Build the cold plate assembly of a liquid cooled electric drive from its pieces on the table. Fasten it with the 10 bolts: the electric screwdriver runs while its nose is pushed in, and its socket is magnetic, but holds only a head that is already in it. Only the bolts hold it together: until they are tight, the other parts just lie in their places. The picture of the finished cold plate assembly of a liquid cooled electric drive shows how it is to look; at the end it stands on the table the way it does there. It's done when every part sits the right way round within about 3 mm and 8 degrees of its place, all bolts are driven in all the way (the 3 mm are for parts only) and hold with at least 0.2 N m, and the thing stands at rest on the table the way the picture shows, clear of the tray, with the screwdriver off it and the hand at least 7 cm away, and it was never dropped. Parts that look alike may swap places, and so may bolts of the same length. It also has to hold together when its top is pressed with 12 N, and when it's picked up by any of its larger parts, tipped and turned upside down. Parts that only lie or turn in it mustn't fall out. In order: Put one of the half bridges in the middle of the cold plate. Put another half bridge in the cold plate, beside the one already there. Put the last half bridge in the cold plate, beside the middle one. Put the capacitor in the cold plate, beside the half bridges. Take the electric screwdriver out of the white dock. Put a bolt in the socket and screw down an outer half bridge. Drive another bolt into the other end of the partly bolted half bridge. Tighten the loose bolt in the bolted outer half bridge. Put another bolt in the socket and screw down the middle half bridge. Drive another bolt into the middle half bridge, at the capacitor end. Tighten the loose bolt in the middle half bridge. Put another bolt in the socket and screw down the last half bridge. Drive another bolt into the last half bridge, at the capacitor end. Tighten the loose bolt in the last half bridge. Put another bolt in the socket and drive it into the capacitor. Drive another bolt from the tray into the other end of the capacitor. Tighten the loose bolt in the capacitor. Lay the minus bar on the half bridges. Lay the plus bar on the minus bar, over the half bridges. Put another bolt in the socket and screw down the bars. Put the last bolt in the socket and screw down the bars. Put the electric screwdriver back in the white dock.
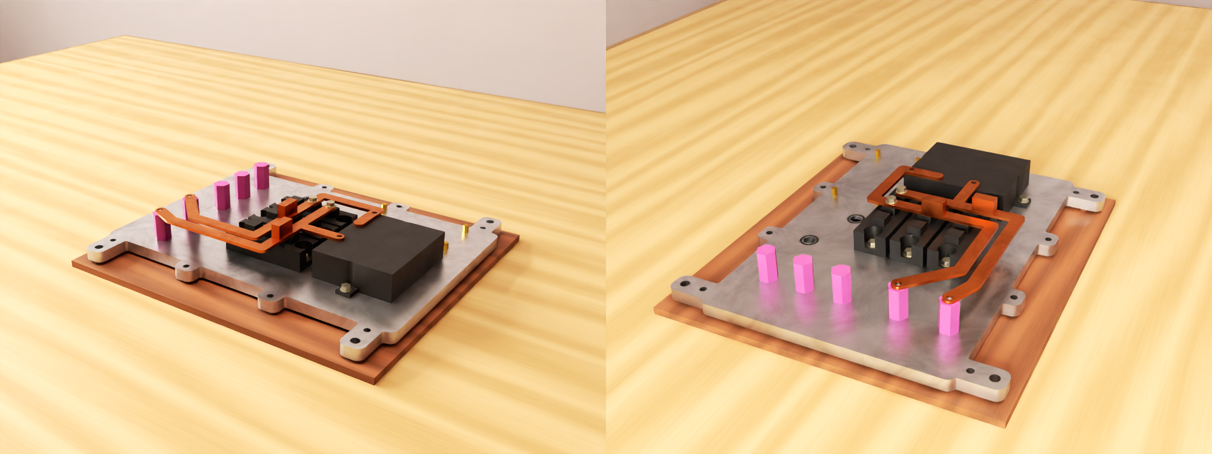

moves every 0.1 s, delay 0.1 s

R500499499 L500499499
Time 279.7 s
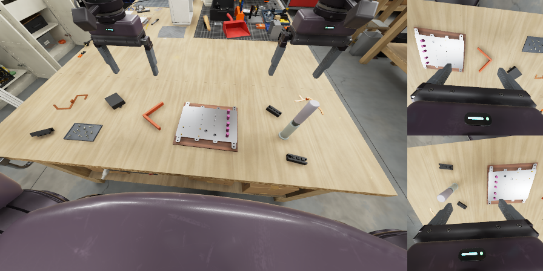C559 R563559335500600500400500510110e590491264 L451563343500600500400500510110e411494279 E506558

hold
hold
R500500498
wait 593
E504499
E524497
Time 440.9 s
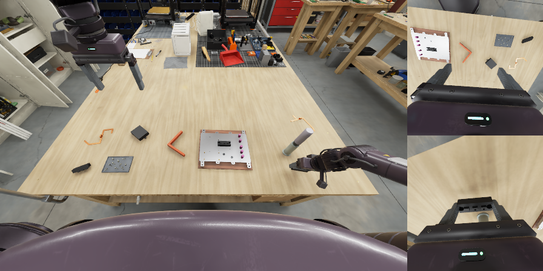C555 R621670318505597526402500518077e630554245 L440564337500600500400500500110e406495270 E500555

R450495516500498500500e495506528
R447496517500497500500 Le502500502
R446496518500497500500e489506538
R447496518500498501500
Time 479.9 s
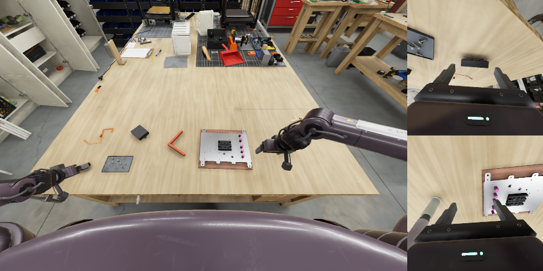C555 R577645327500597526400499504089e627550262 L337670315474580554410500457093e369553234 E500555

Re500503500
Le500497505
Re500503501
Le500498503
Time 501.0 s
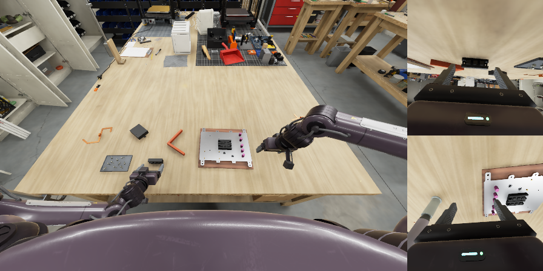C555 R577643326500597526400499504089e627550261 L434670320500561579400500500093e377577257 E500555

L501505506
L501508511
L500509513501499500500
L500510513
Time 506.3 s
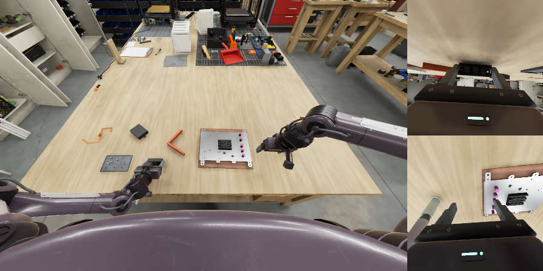C555 R577643326500597526400499504089e627550261 L435674328500560580400500500076e379579260 E500555

L498474499
L499473499
L500474499
L501480499
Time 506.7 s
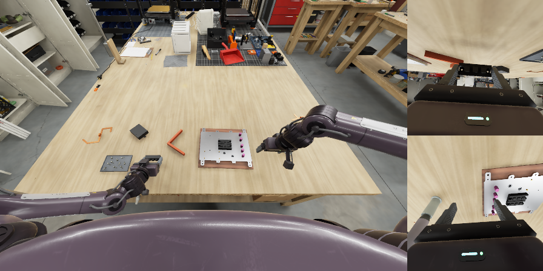C555 R577643326500597526400499504089e627550261 L434663328500560580400500499076e375573255 E500555

L500488500
L500494500
hold
hold
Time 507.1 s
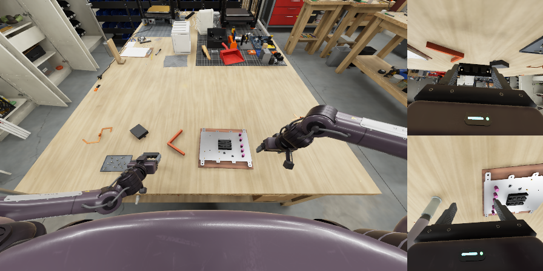C555 R577643326500597526400499504089e627550261 L434658329500560580400500499076e374571254 E500555

hold
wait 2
B499502494
B499506481
B498511466
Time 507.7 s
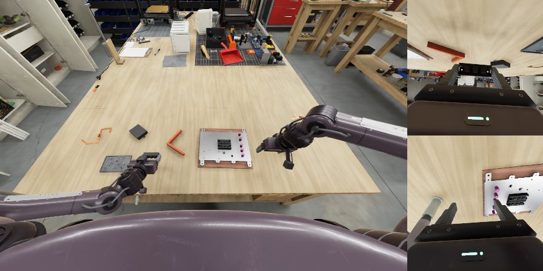C555 R577643326500597526400499504089e627550261 L434658328500560580400500499076e373571254 E500555

B497516454
B496519444
B496522436
B495523431
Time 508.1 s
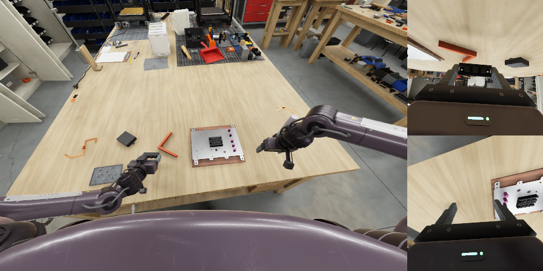C555 R577643326500597526400499504089e627550261 L434658329500560580400500499076e374571254 E500555

B495524430
B496523431
B497522435
B497519442
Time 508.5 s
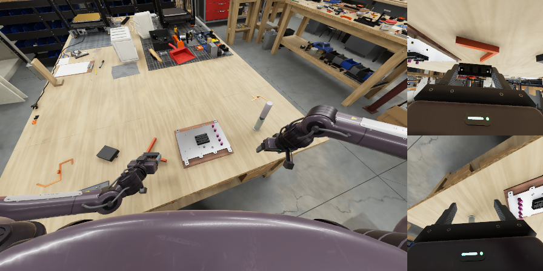C555 R577643326500597526400499504089e627550261 L435659329500560580400500499076e374571254 E500555

B497516453
B497512465
B498507479
B499502492
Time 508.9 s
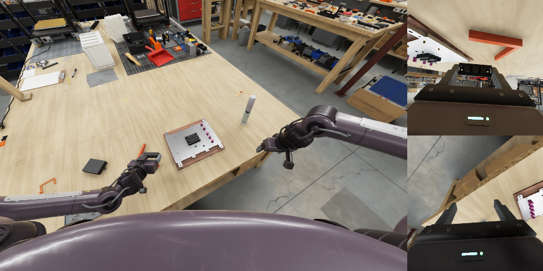C555 R577643326500597526400499504089e628550261 L435659329500560580400500499076e374571254 E500555

hold
hold
hold
hold
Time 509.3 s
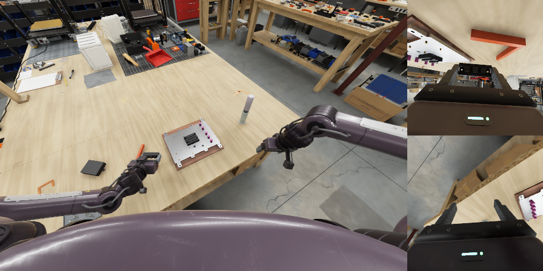C555 R577643326500597526400499504089e627550261 L434659329500560580400500499076e374571254 E500555

hold
hold
hold
hold
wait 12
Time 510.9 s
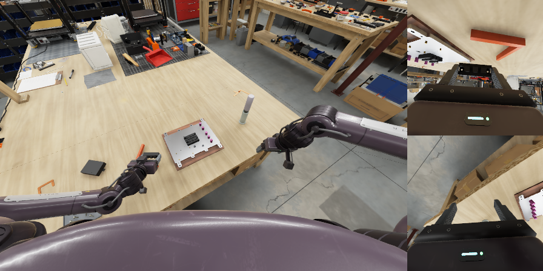C555 R577643326500597526400499504089e627550261 L434659329500560580400500499076e374571254 E500555

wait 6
L501499499500501501500
L502499501500502503500
L506499505499505509500
L512500511497511518500
L517500516495517526500
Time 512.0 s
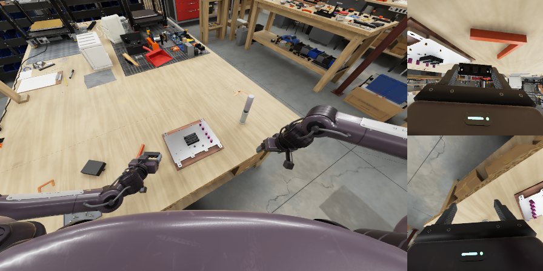C555 R577643326500597526400499504089e627550261 L437659330499561579401490506076e375573257 E500555

L520499520494521531500
L521499521493523533500
L522499521492524533500e515503530
L522499522492525534500
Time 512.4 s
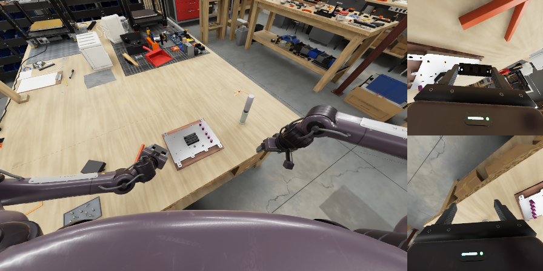C555 R577643326500597526400499504089e627550261 L445659340493567574424448540076e381575269 E500555

L522499524491527534500
L522499524489528534500
L521498523488527532500
L521499521488526531500
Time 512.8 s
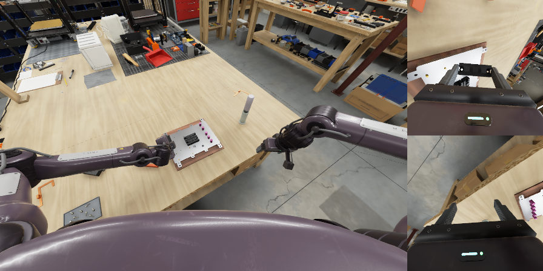C555 R577643326500597526400499504089e627550261 L455658351487572569482430569076e392581281 E500555

L521500521488527530500e539509533
L522500523487528530500
L523499524486530530500
L523499523485530529500
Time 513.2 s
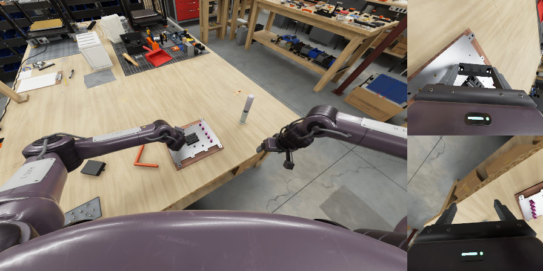C555 R577643326500597526400499504089e627550260 L465658362480576561544451575076e410582295 E500555

L521499522486528527500
L518500519487525523500
L513504514490520518500
L507508508493513511500
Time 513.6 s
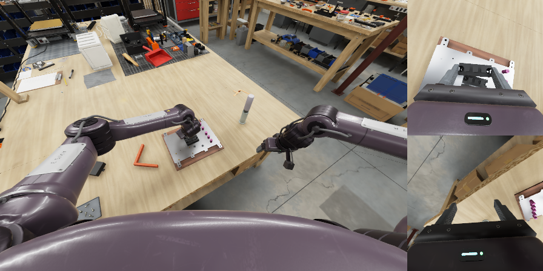C555 R576643326500597526400499504089e627550260 L474659372473579555583491555076e428577304 E500555

L503510504497507505500
L501509502499503502500
L499506499
L500502498
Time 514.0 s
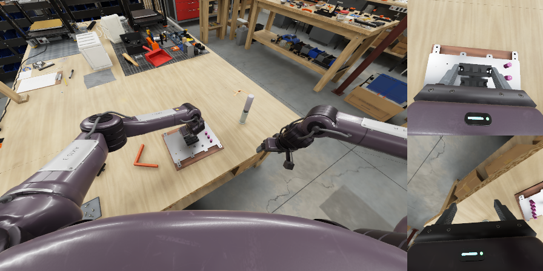C555 R576643326500597526400499504089e627550260 L476663374472580553589501546076e432578305 E500555

hold
L499500499
hold
hold
